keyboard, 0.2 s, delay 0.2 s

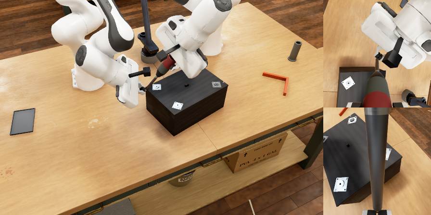R -75 764 854, 68 71 18, 4 22 -98, 2. L 28 604 820, -50 85 15, -59 -46 66, 36. Camera 998, 0 71 70, 100 0 0

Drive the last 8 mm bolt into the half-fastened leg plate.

L> a2 f2 w1 x35
